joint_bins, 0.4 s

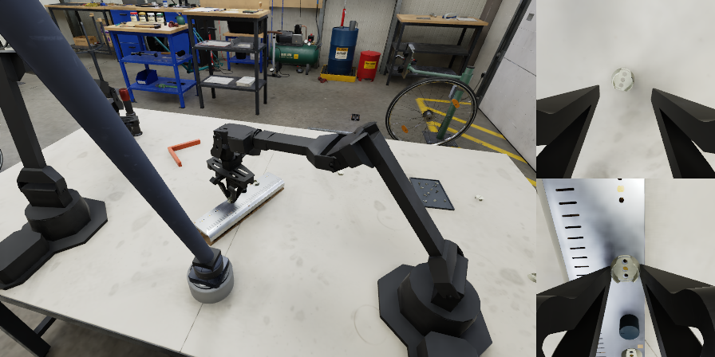R joints 71 43 57 -1 81 96, 242 39 52, 1 -2 -100, 43 90 -1, 22. L joints -12 12 111 -1 58 23, 420 547 43, -2 1 -100, -56 83 2, 40. Camera -310 -211 571, 77 20 -60, 26 -97 1

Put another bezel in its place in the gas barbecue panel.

128 128 127 128 130 128 144 128 128 128 128 128 128 155
